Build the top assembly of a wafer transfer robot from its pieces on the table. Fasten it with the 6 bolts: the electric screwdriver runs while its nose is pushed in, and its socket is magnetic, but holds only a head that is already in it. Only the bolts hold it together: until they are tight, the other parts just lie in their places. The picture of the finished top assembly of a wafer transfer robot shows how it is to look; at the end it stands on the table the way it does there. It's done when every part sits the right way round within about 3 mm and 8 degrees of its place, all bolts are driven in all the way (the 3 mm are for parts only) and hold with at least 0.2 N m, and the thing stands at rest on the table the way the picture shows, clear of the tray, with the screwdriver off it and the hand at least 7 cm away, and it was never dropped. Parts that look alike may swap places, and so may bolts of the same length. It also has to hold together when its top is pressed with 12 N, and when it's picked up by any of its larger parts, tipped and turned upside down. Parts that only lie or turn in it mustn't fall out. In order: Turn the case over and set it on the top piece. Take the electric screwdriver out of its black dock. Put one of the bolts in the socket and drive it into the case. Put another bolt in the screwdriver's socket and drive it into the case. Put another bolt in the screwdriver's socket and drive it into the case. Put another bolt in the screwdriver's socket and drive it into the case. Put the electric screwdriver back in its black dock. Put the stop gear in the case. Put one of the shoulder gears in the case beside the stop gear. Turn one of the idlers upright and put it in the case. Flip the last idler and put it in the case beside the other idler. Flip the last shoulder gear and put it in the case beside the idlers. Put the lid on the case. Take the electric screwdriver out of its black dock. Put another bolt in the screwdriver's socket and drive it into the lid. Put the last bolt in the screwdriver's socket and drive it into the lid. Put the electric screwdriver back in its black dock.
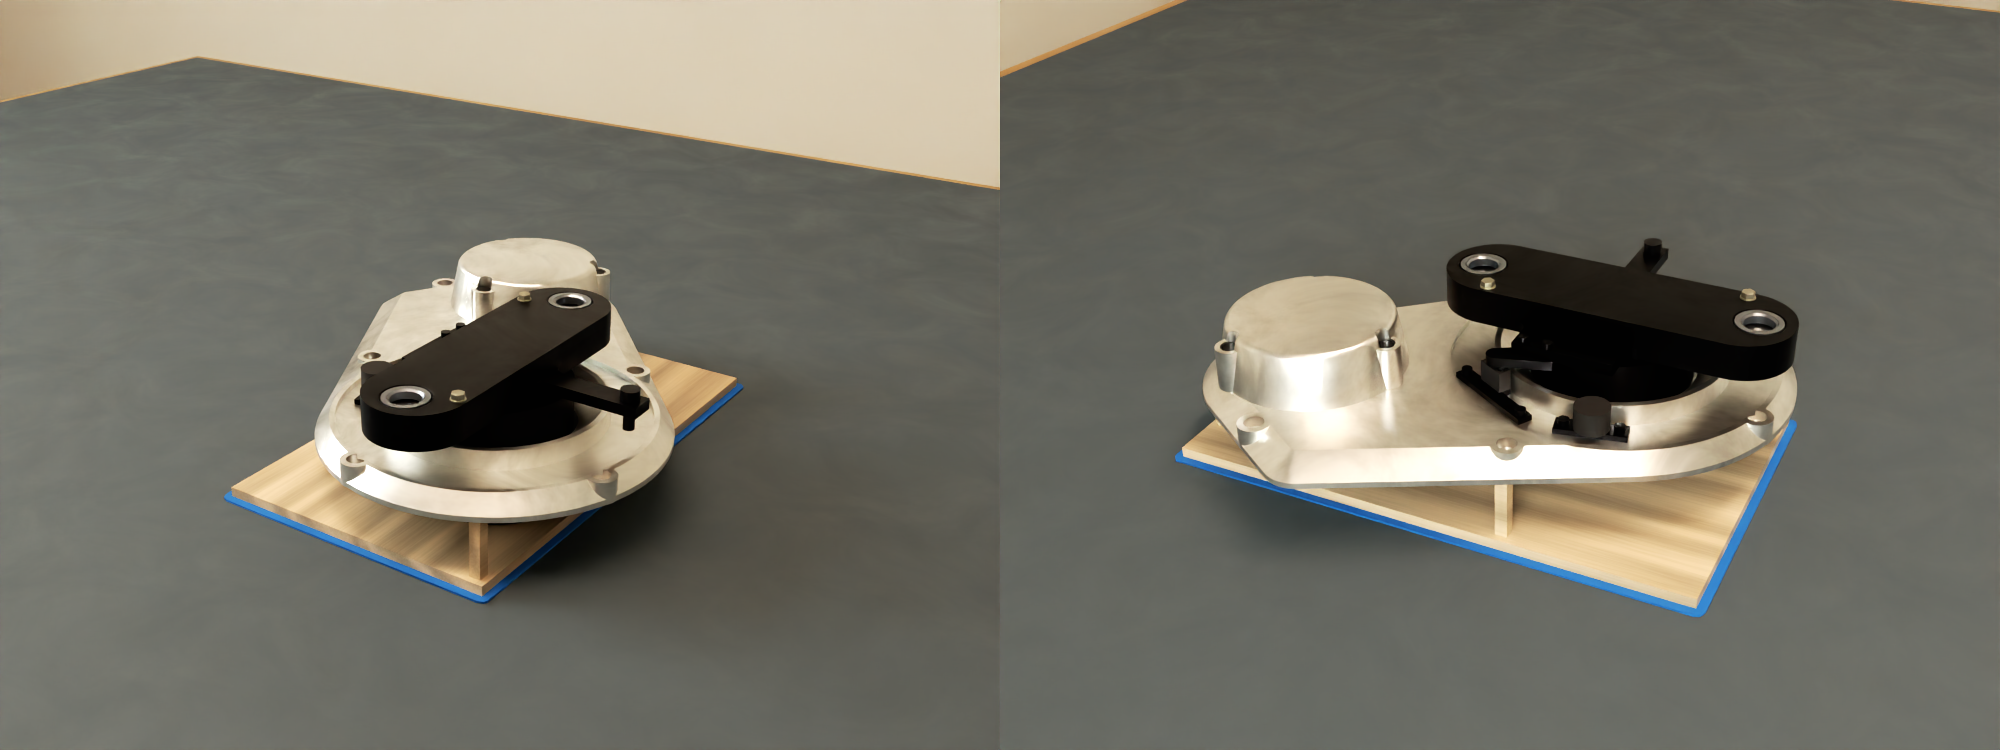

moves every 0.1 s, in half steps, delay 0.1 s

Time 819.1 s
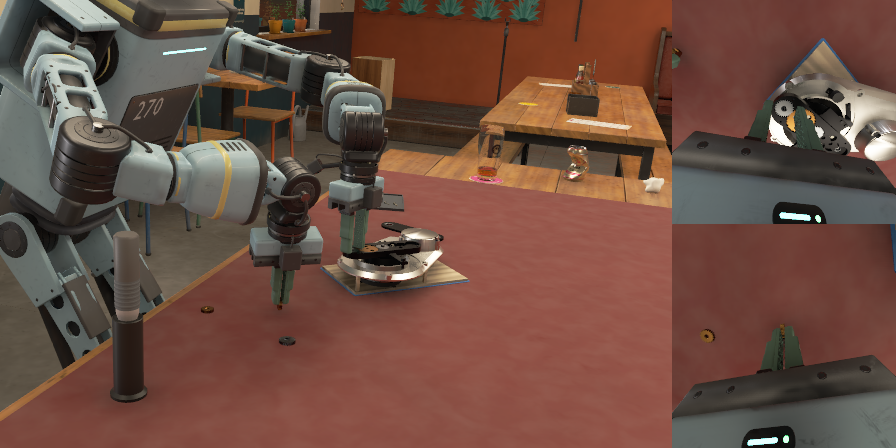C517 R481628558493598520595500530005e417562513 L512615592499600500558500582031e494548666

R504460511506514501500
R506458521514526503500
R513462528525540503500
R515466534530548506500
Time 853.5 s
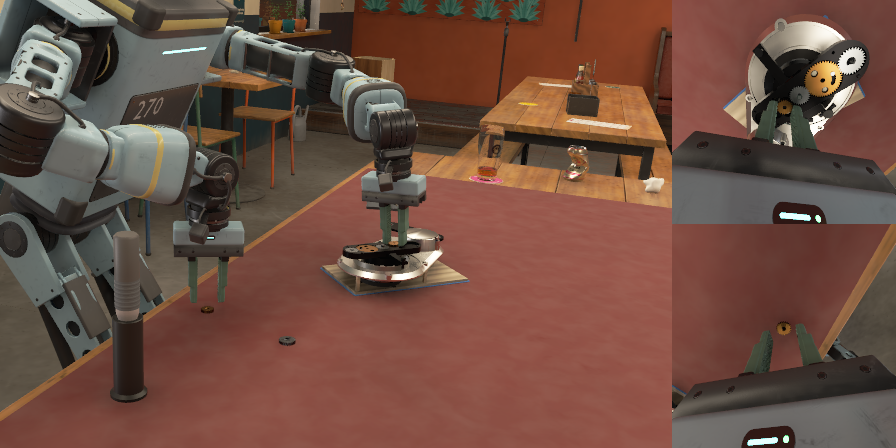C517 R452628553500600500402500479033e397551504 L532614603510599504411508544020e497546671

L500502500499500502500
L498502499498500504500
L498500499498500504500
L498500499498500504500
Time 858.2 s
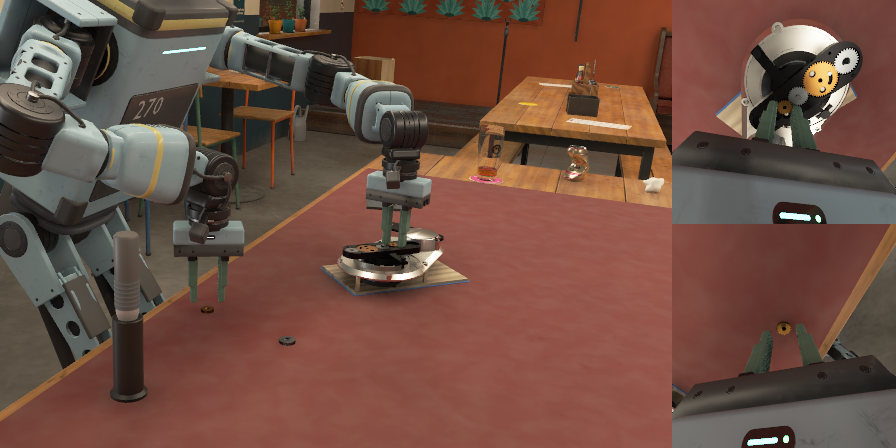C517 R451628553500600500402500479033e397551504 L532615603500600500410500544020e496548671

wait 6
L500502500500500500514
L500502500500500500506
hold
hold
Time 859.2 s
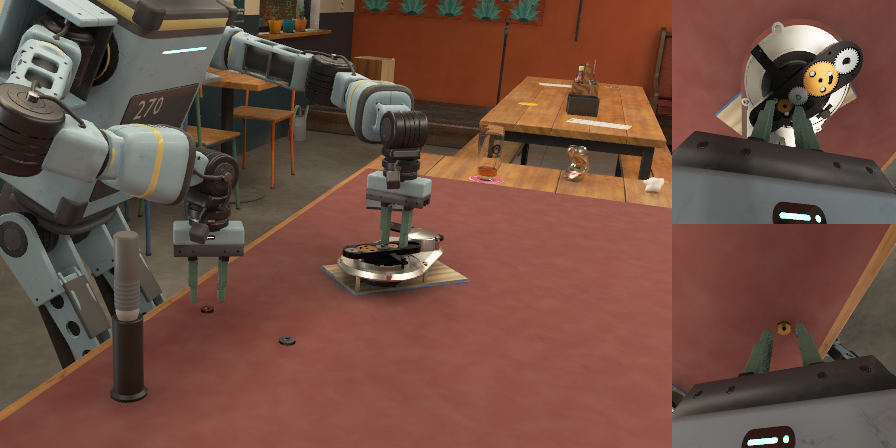C517 R452628553500600500402500479033e397551504 L532615603500600500410500544026e496548670

hold
hold
hold
hold
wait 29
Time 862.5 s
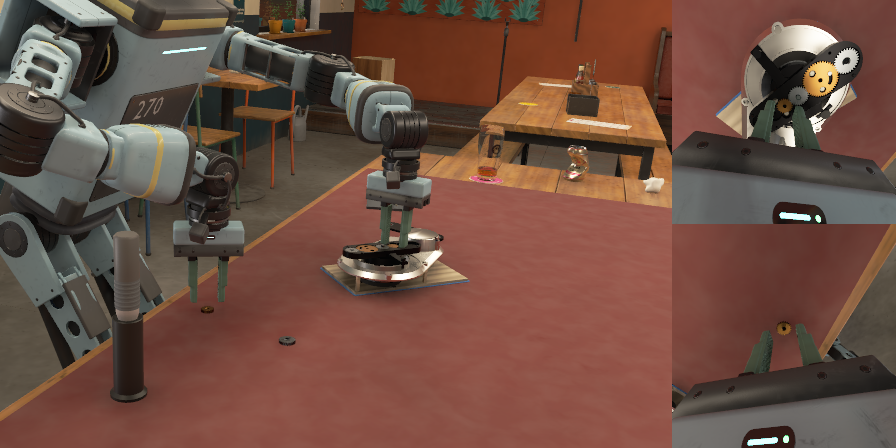C517 R452628553500600500402500479033e397551504 L532615603500600500410500544026e496548670

hold
hold
hold
hold
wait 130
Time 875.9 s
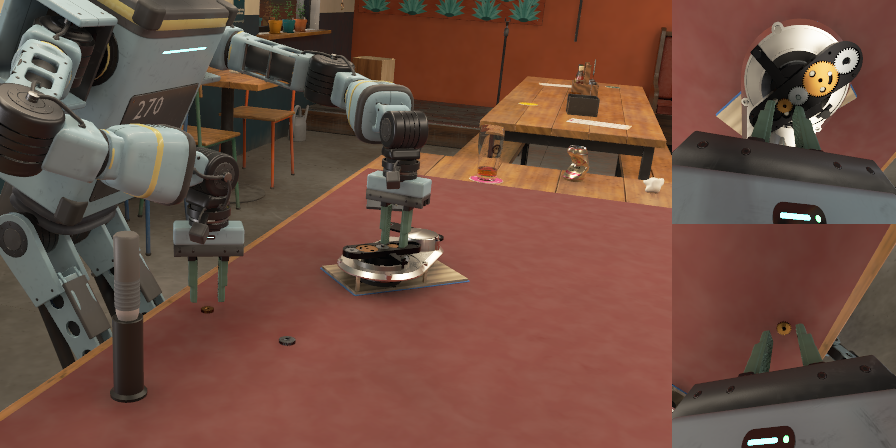C517 R452628553500600500402500479033e397551504 L532615603500600500410500544026e496548670

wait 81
R502504501
R502510501
R500514500
R500516500
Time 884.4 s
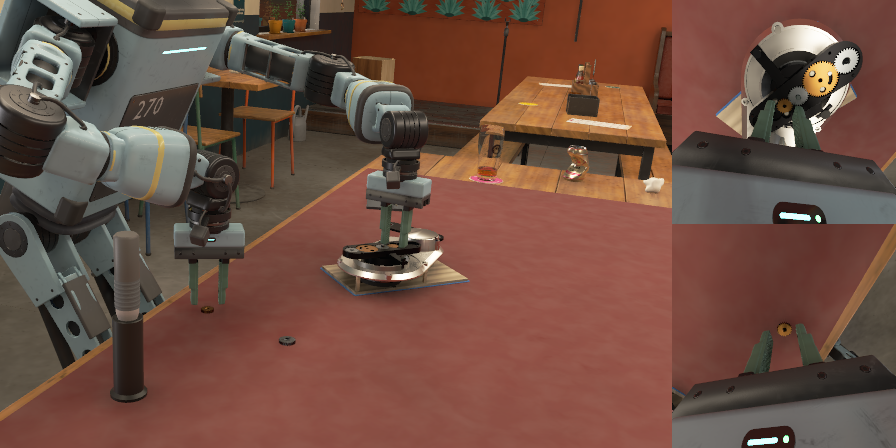C517 R452629553500600500402500479033e397552504 L532615603500600500410500544026e496548670

R500514500
R500510500
R500506500
R500504500
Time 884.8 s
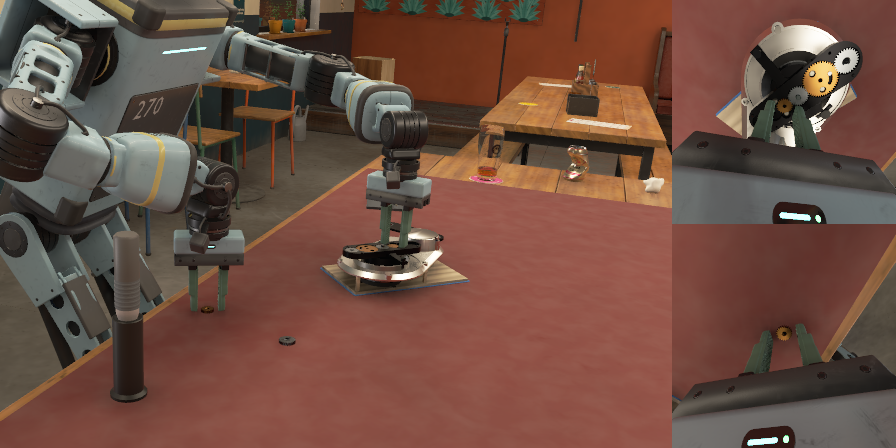C517 R452632553500600500402500479033e397553504 L532615603500600500410500544026e496548670

hold
hold
R500500500500502500481
hold
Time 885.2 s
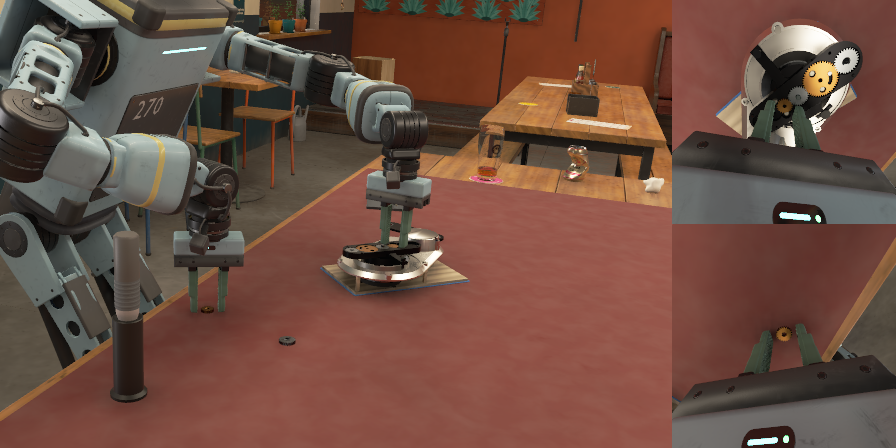C517 R452632553500600500402500480031e397553504 L532615603500600500410500544026e496548670

hold
hold
hold
hold
R502500501500500500490
hold
R500500500
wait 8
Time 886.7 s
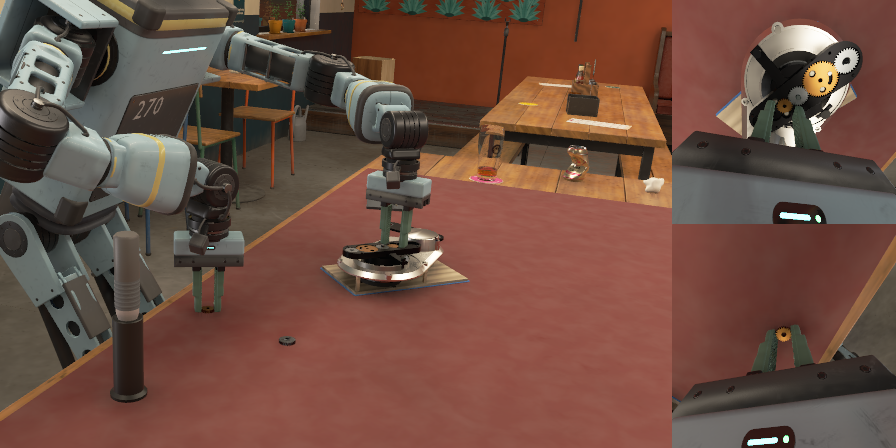C517 R452632553500600500402500480020e397553504 L532615603500600500410500544026e496548670

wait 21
R500490500 L500494500
R503476499 L500482500500500500507
R513460511508502497500 L496466503495494502500
R524448529523508493500 L490460506487486505500
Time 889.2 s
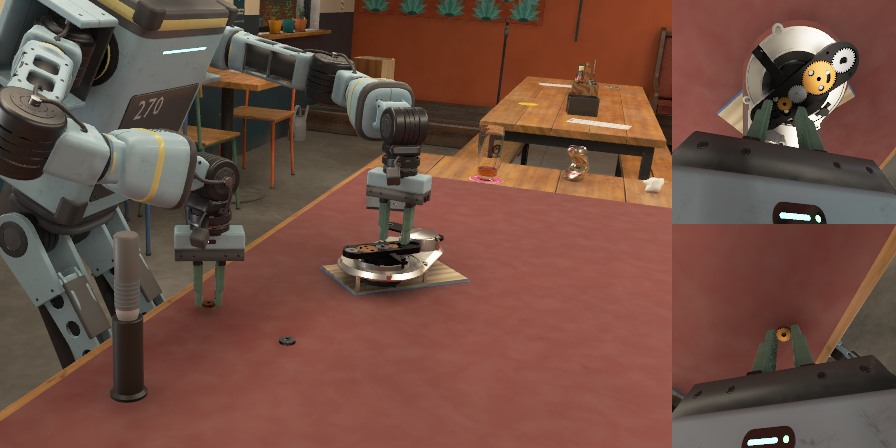C517 R453627554501600502402501481020e397551504 L531611603500600498409500542033e498546673

R539440548538512490500e489478495 L485464508478474509500
R553438561551516487500 L481472506470464516500
R561438567558518486500 L480476508465458521500
R564436569562520488500 L480480510464456525500e515522589
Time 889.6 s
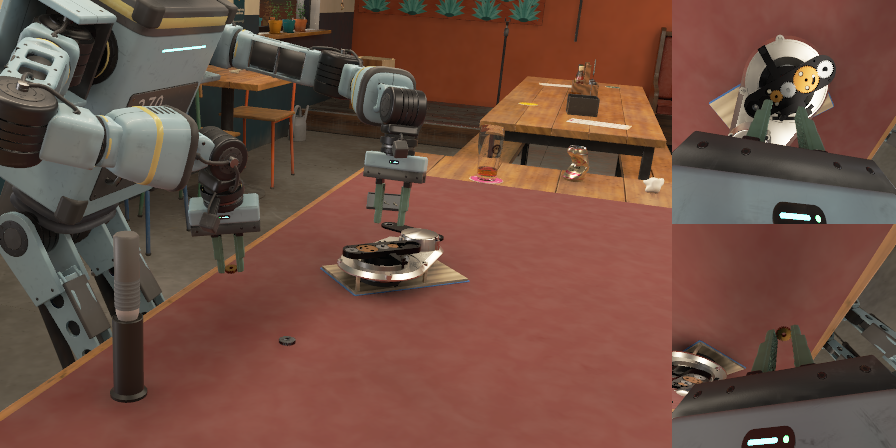C517 R462616565510595531401513493020e395548503 L528605604494598480403498523033e501546684

R564436569562518490500 L477478511465458527500
R563440571562516492500 L477478511467460531500
R566444570563514495500 L479478512468462533500
R568448571563514495500e532540516 L478478514468464538500
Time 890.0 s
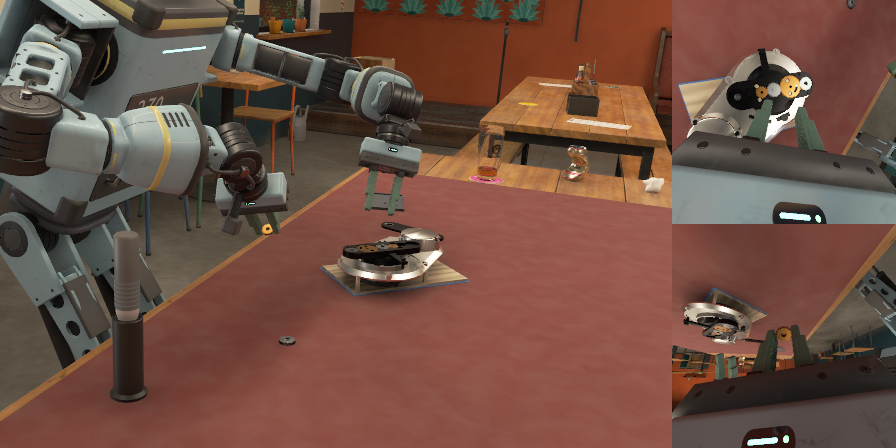C517 R476602580522570568402518513020e397551504 L523600607485586452402479493033e503552703

R568454571564512496500 L477478515469466541500
R569456569563510497500 L475478515471468542500
R569458569563508499500 L476478513470470543500e477534558
R568460571563506499500 L477482515471472546500
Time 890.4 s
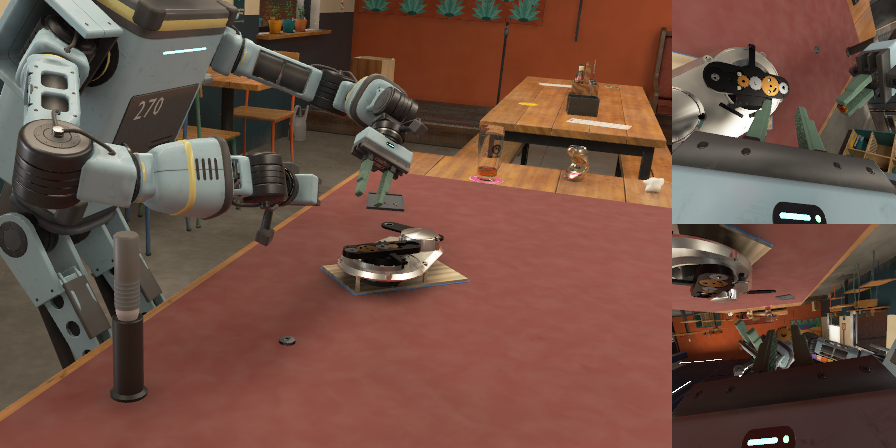C517 R491591595529531590404509528020e405563509 L518595610477567429418448478033e499560718

R555470565551504500500e538592569 L478482518472474549500
R538482554531502500500 L475482519473478551500
R523490540514502498500 L475482519473482551500
R513496528 L475484519475486552500
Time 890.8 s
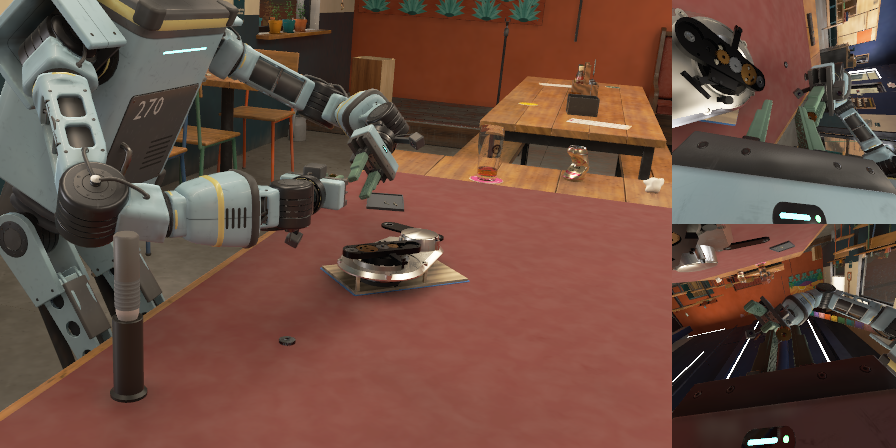C517 R502585608531501595405500531020e414581523 L513591614472540413448417479033e493569729

R506500516502500501500 L473484520474488554500
L475484519475492552500
L477486511477496547500
L479488498482498538500
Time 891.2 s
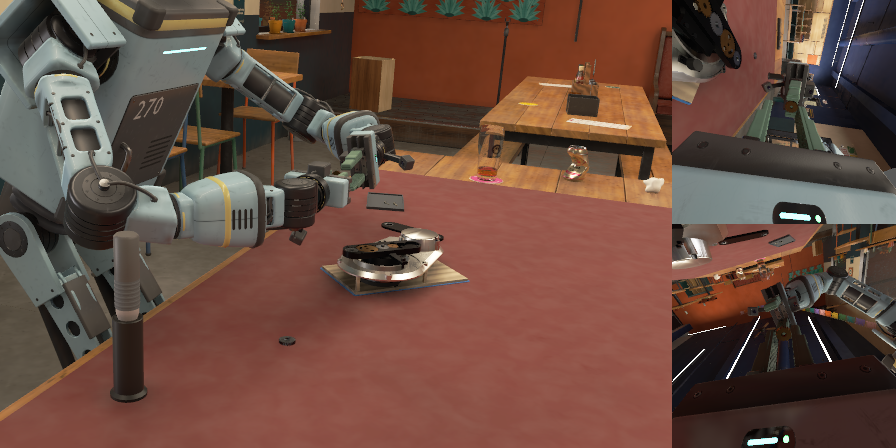C517 R503585611532500595405500532020e416582525 L507587618469508405490401495033e482582735

L483494489489498523500e487518494
L488498483
L494498486
hold
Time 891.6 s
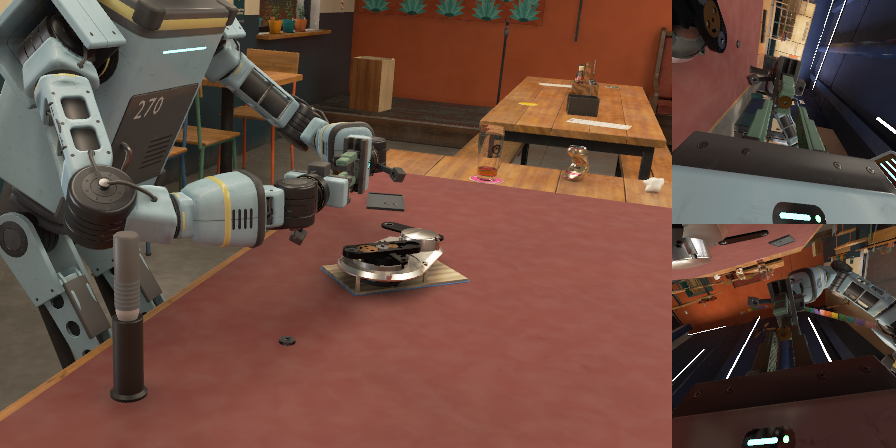C517 R503585611532500595405500532020e416582525 L504586616470500405500400500033e480584734

hold
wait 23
L499500497
L497500492
L496500485
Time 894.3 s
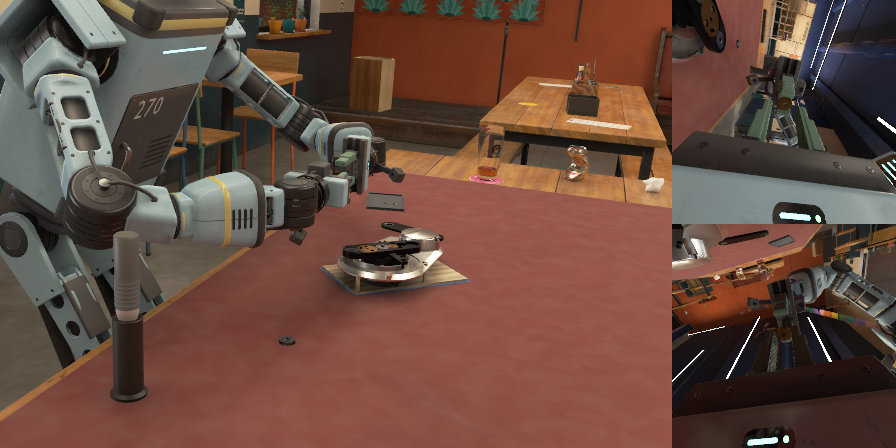C517 R503585611532500595405500532020e416582525 L504586615470500405500400500033e481585733

L497500483
L496500485
L496498489
L497498492
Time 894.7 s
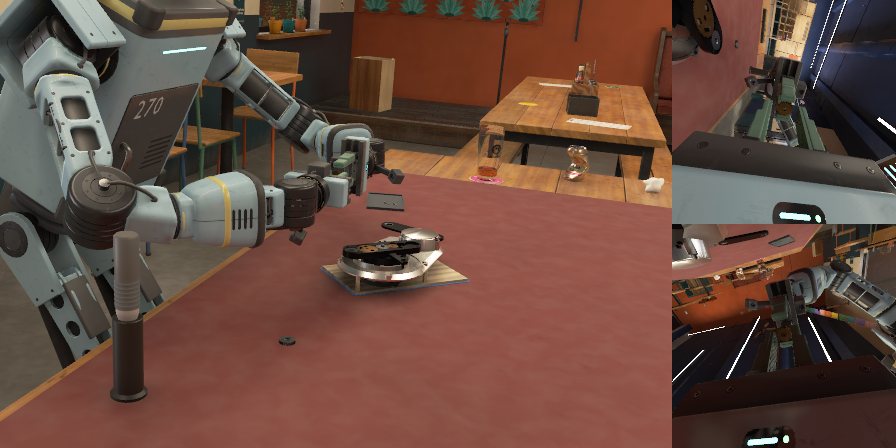C517 R503585611532500595405500532020e416582525 L503586612470500405500400500033e481585731

L498500495
hold
hold
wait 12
L500500500500500500481
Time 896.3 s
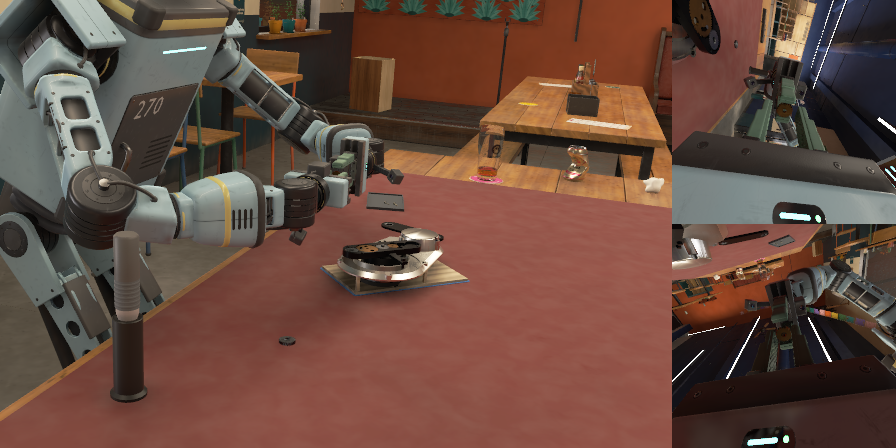C517 R503585611532500595405500532020e416582525 L503586611470500405500400500033e481585730

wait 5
L500500500500500500490
hold
hold
hold
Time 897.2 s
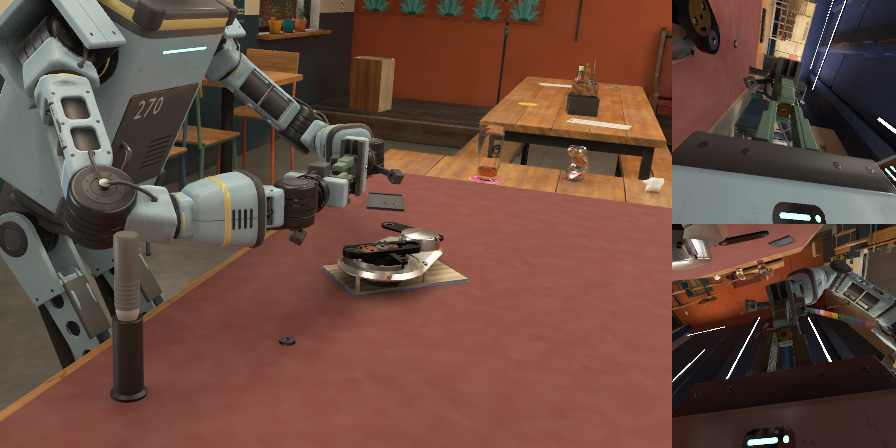C517 R503585611532500595405500532020e416582525 L503585611470500405500400500021e481585730

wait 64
R500500500500500500514
R500500500500500500510
hold
hold
R498500495
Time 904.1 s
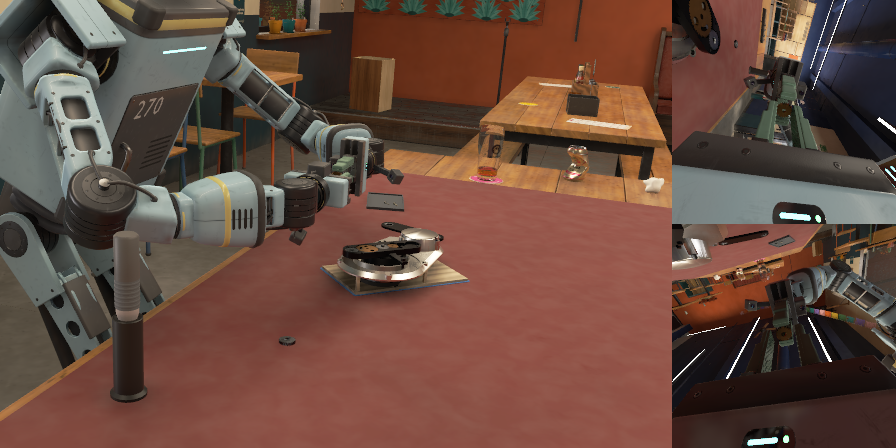C517 R503585611532500595405500532030e416582525 L503586611470500405500400500021e481585730

R495500482
R490502466496500498508e481500489 L504502497506500496500
R485506448489500495500 L512508493518500491500
R485512435476498490500 L524514487530498484500
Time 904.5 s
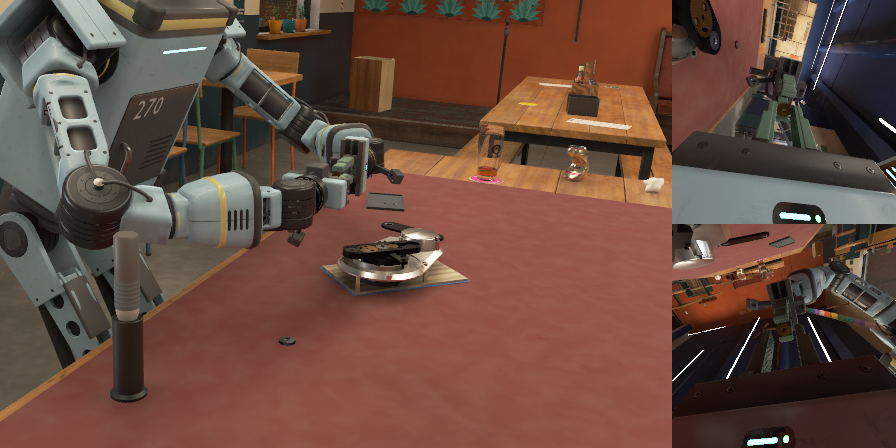C517 R501586606532502595405501532038e412581522 L503586610470504405498400496021e484582730

R487518427459496484500 L536520484544498474500
R485524421446492478500 L544524483553500468500
R484528419442488477500 L546526487556500467500e561392461
R485530417443486479500 L548528488558500468500
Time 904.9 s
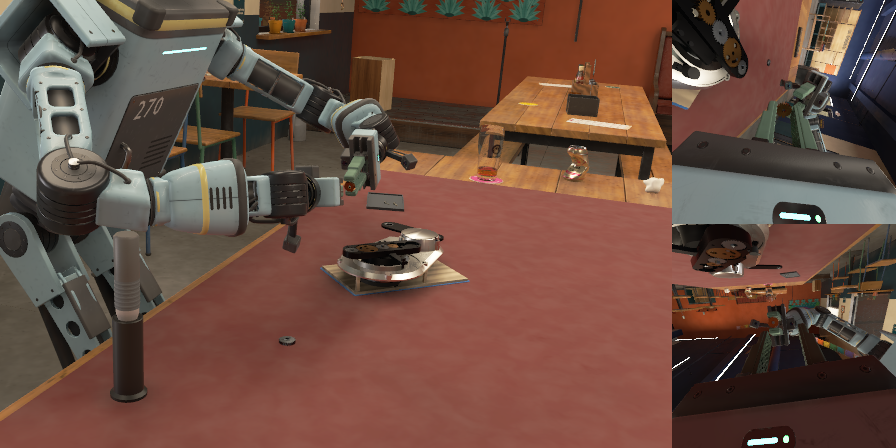C517 R498589592530524592405520526038e409573515 L510590607473536410482407468021e493569727

R486530418443484481500 L547530490560502469500
R486534420443480484500 L545534491560504469500
R486536418445476485500 L546530493559504471500
R486538420446474487500 L545530495559506471500
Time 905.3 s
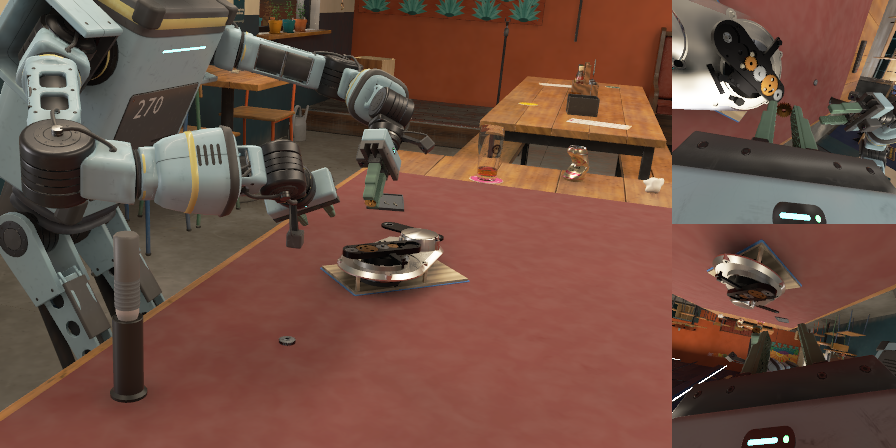C517 R495596574526557578409541500038e407562510 L521597605486575436461436433021e503549713

R486542420447472490500e504470491 L542532496560508473500e501446387
R485544421446470492500 L541532498561508476500
R487546422447466494500 L541532498561508476500
R486548424448464497500 L532532498552508481500
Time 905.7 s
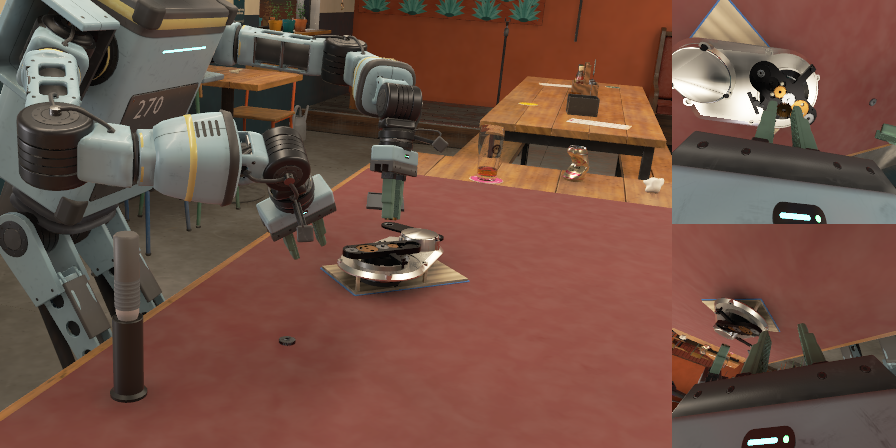C517 R491607553516585550418540459038e408555508 L532604604503598482448486416021e502538682

R486548424451464501500 L521534499535506488500
R486546424452462503500 L512534499516504494500
R487546427453460506500 L504530500505502498500
R488546434458466509500e518496504 L501522498
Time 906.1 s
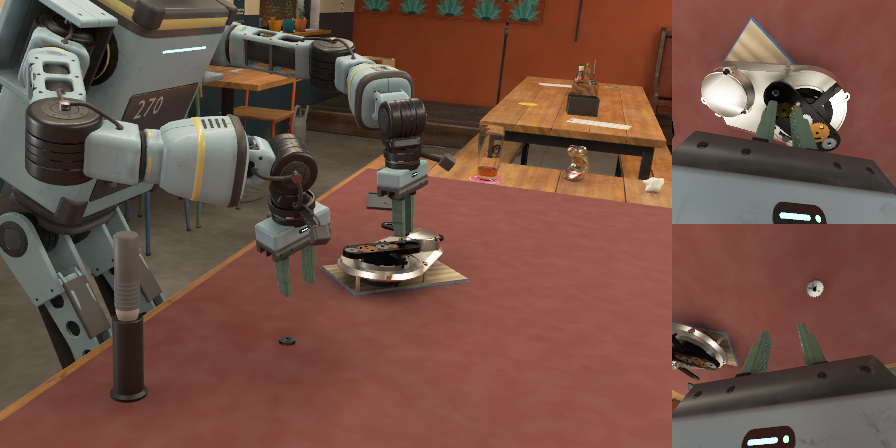C517 R489616538507597523432521430038e410555508 L536610604511599504445509417021e497540670

R493544454472478507500
R496540476485488504500
R498530490 L500498500
R499520497
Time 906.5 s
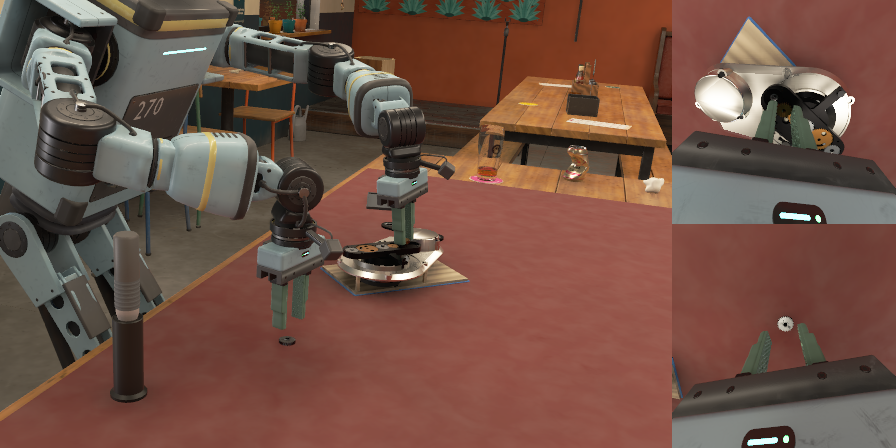C517 R487626528500600500447500415038e414556510 L536613604511599504445510417021e497542669

hold
hold
hold
hold
hold
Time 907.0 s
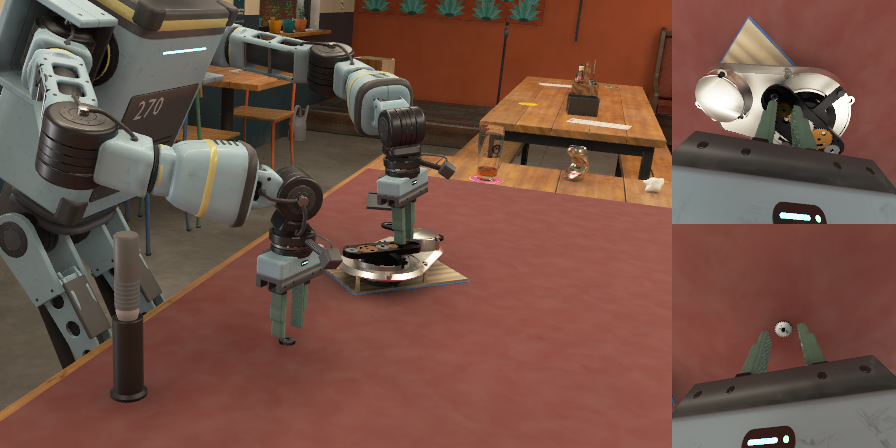C517 R487628528500600500446500416038e414556510 L536613604511599504445509417021e497542669

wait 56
L500502500
L500502500499500502500
L500502500499502502500
L500502500
L500504500
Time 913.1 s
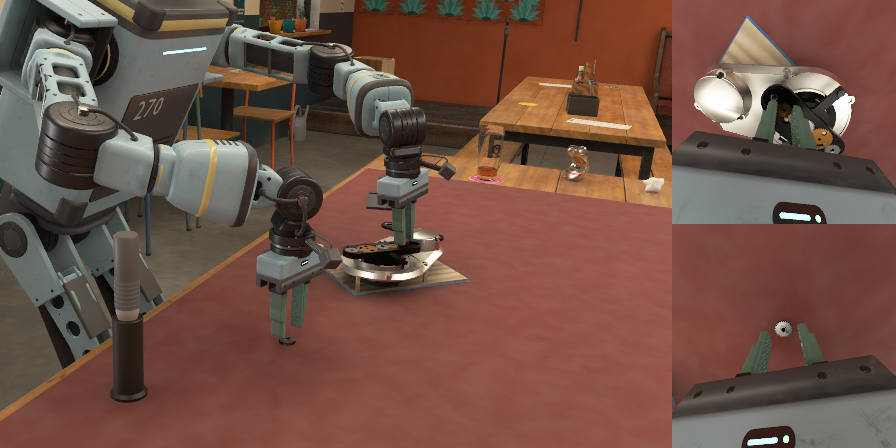C517 R487628528500600500446500416038e414556510 L536614604510599503444509418021e497542669

L500506500
L500506500
hold
L500502500
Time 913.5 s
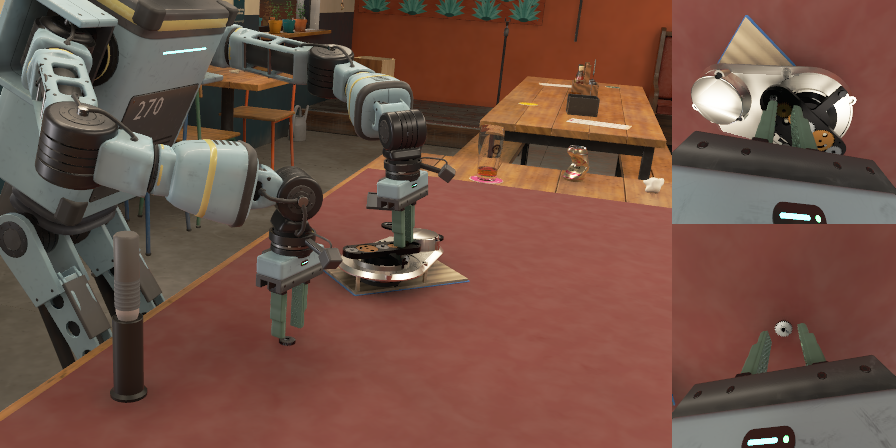C517 R487628528500600500446500416038e414556510 L536614604510599503444509418021e497543669

L498502499
L498502499499500502500
L498502499498500504500
L498502499497500505500
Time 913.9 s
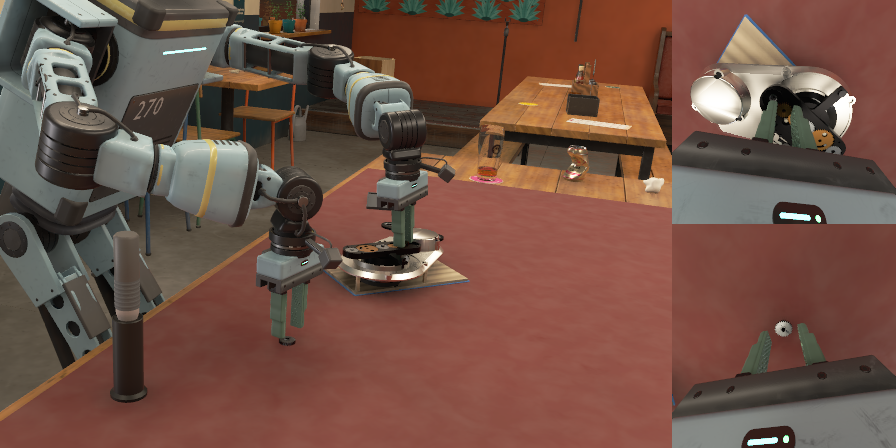C517 R487628528500600500446500416038e414556510 L536614604510599503444508418021e497543669

L498502499497500505500
L498502499498500504500
hold
L499502502499500502500
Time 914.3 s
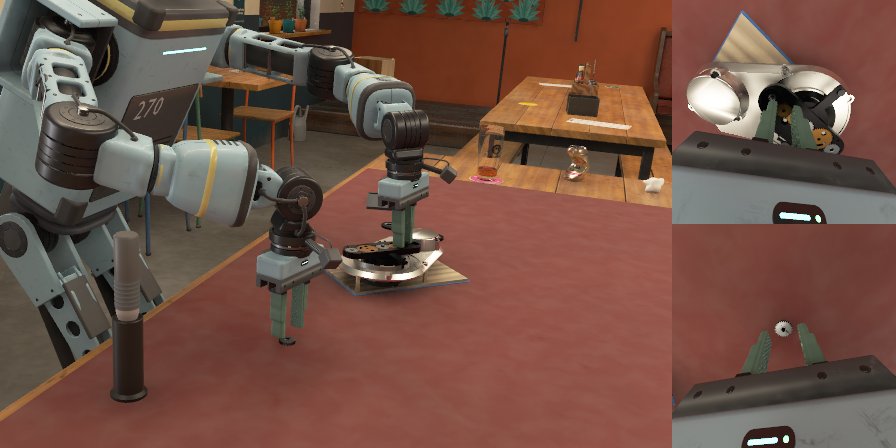C517 R487628528500600500446500416038e414556510 L536615604507600501444505418021e497543669

hold
L499502502498500504500
L500502500
L500502500498500504500
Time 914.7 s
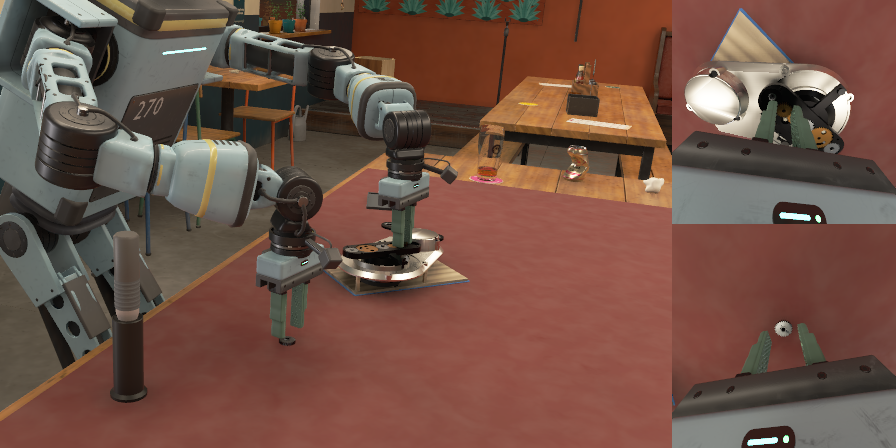C517 R487628528500600500446500416038e414556510 L536615604505600500444503417021e497544670

L501502498499500506500
L500502500499500506500
L500502500500500504500
L502500501500500500500
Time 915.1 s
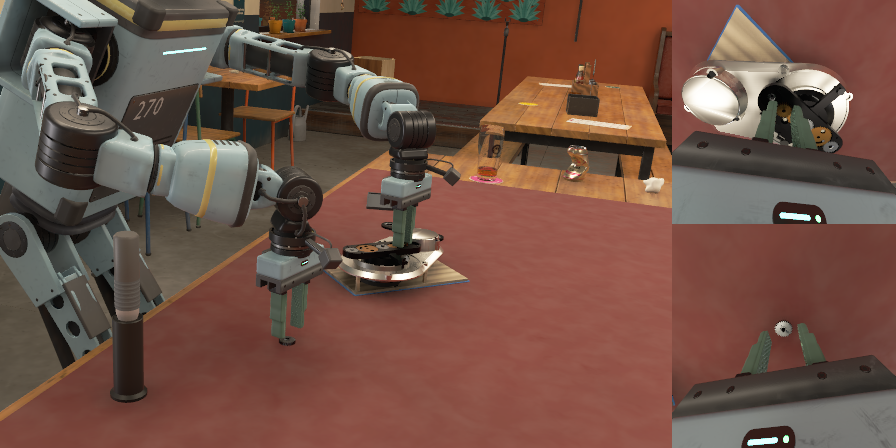C517 R487628528500600500446500416038e414556510 L536615604500600500444500417021e496544669

hold
L502500501500500500500
L500500500
hold
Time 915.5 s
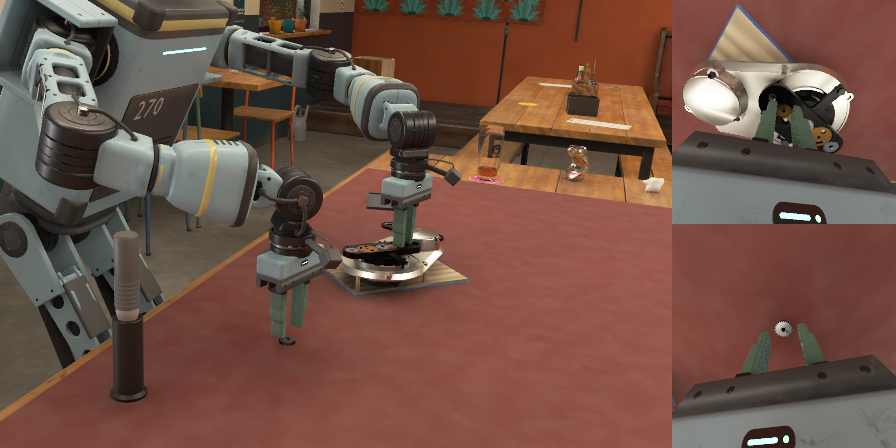C517 R487628528500600500446500416038e414556510 L536615604501600500444500417021e496544669

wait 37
L500500500499500502514
L500500500499500502506
hold
hold
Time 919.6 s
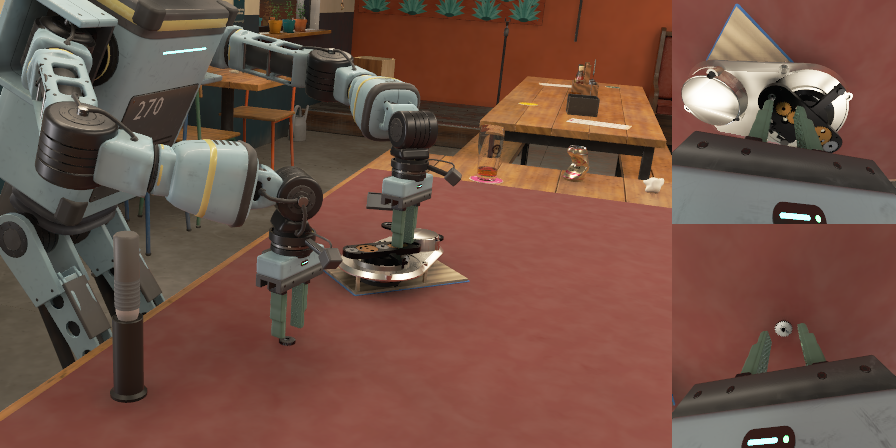C517 R487628528500600500446500416038e414556510 L536615604500600499444499417034e496545669

hold
hold
hold
hold
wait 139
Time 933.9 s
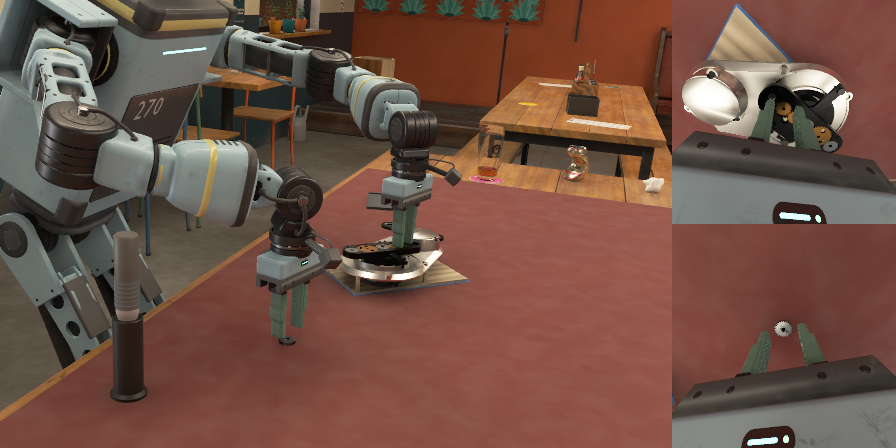C517 R487628528500600500446500416038e414556510 L536615604500600499444499417027e496545669

hold
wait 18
R500502500
R500506500
R500510500
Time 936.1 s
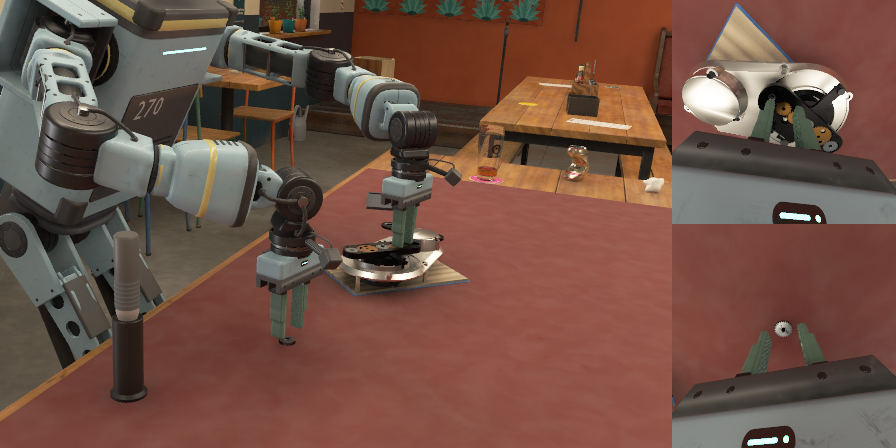C517 R487629528500600500446500416038e414557510 L536615604500600499444499417027e496545669

R499512502
R499514502
R502512501
R502510501
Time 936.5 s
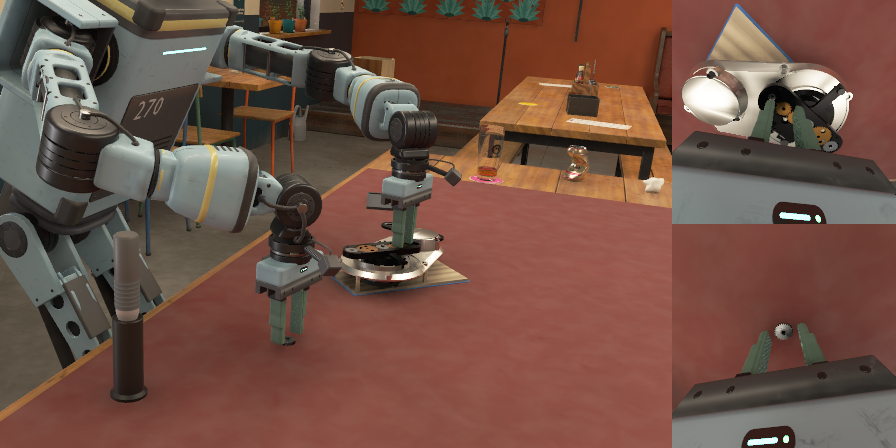C517 R486631528500600500446500416038e414557510 L536615604500600499444499417027e496545669

R500506500
R498504499
R498502499500500500481
hold
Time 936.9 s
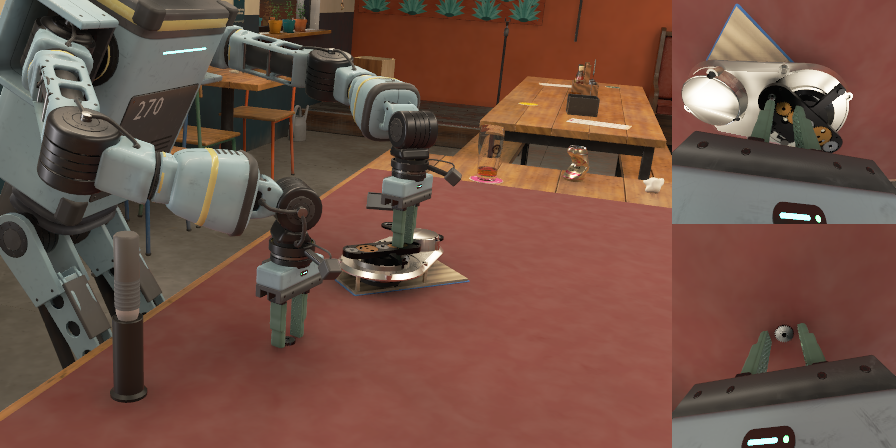C517 R487632528500600500446500416038e414558511 L536615604500600499444499417027e496545669

hold
hold
hold
hold
R500500500500500500490
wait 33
R500490500
R502476501
